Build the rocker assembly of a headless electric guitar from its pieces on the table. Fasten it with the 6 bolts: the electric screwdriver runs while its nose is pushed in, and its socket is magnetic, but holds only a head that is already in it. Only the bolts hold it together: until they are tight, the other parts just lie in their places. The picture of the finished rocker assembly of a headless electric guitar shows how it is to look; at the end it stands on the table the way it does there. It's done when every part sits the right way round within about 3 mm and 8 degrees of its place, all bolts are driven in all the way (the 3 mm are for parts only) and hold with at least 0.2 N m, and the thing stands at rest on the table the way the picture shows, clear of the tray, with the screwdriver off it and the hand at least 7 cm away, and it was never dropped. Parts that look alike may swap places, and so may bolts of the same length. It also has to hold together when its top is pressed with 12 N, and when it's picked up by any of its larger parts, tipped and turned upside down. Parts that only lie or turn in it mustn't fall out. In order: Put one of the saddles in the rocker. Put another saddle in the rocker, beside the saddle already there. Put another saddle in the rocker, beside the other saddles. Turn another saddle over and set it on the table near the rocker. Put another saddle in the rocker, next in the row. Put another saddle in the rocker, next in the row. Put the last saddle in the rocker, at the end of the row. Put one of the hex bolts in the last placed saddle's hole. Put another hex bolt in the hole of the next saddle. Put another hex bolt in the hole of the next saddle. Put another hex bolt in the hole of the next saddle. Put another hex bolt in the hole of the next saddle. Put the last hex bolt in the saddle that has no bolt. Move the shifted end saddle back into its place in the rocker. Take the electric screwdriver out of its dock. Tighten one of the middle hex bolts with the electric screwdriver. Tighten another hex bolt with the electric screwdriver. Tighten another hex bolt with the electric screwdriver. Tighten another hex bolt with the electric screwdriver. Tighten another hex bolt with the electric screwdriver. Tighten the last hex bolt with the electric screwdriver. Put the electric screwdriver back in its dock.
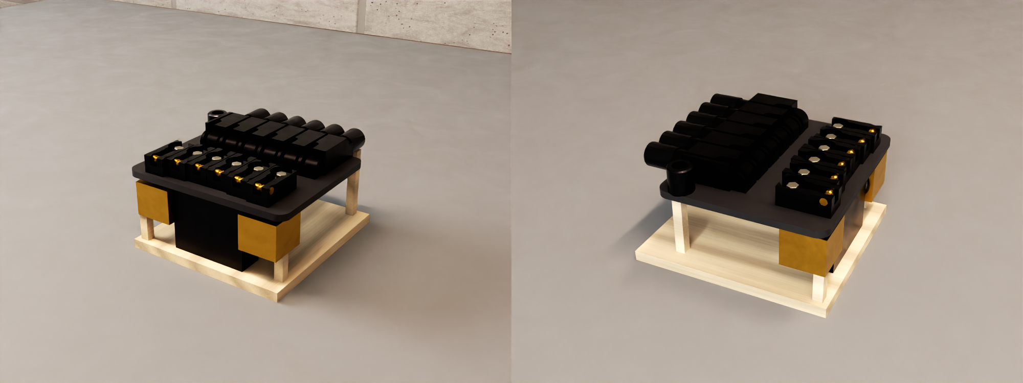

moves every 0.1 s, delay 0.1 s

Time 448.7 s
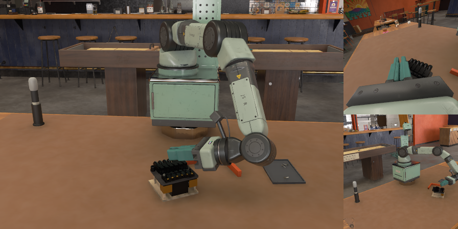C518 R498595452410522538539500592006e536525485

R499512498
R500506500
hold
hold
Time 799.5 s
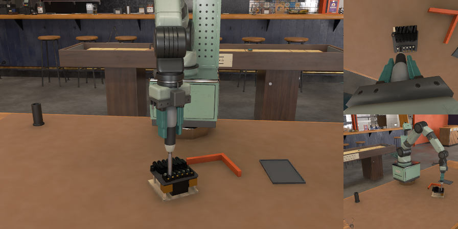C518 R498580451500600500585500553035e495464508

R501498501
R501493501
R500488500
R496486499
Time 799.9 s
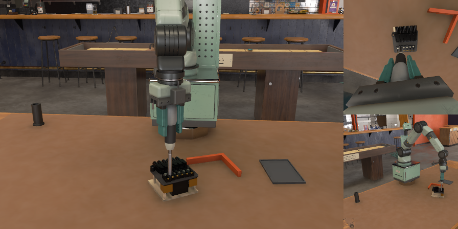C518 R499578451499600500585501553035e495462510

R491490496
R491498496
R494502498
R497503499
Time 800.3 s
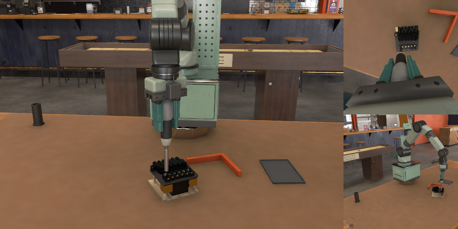C518 R496576450500600500585500553035e493462510

hold
hold
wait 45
R501501499
R501502499
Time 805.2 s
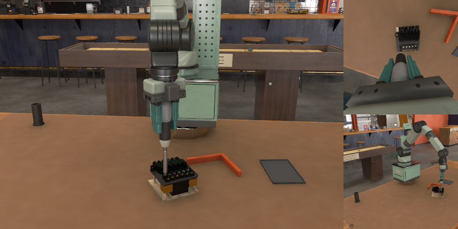C518 R495577450500600500585500553035e493463509

R500503499
R499503500
R499502499
R498502499
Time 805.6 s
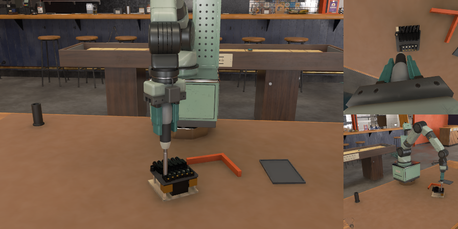C518 R495578449500600500585500553035e493463509

hold
R498500499
hold
hold
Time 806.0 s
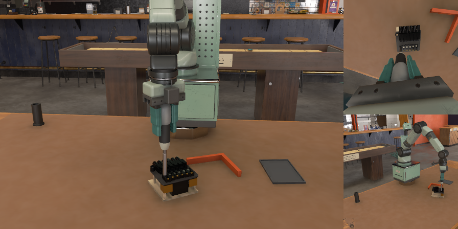C518 R495578449500600501585499553035e492464508

R500500500
R501499501
R502499501
R503499501
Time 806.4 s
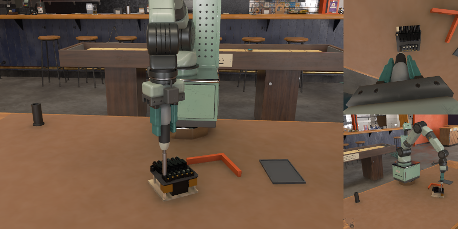C518 R495578449500600501585500553035e492464509

hold
R502500500
hold
hold
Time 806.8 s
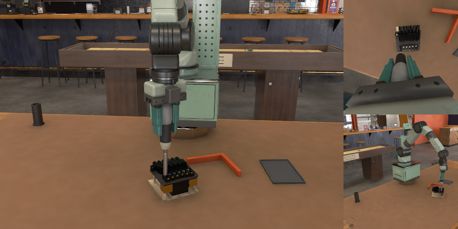C518 R496578449499600500585500553035e493463509

hold
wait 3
R500501500
R500503500
hold
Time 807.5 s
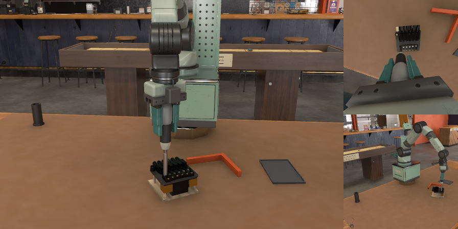C518 R495578449499600500585501553035e493464509

R500504500
hold
hold
R501503500
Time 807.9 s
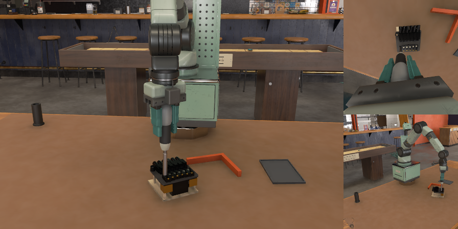C518 R495579449499600500585500553035e493464508

R501504500
hold
R500504500
hold
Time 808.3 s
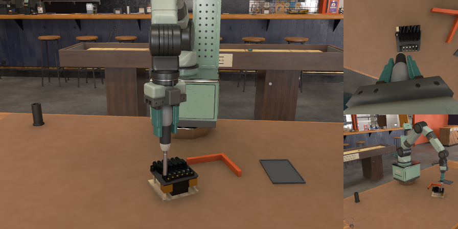C518 R495579449499600501585501553035e493464508

hold
R500504500
hold
hold
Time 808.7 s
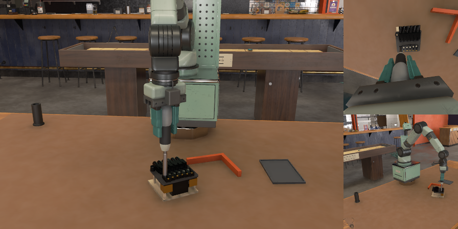C518 R495579449499600501585500553035e493464508

hold
R501504500
hold
hold
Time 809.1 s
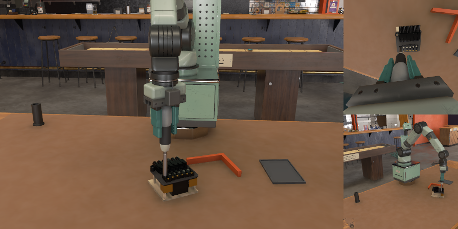C518 R495579449499600501585500553035e493464508

hold
R500504500
hold
hold
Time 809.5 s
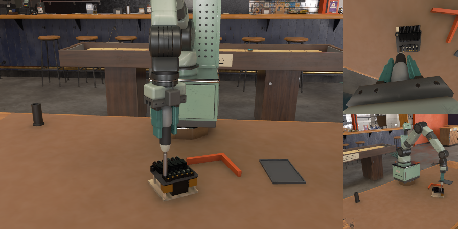C518 R495579449499600501585500553035e493464508

hold
hold
R501504501
hold
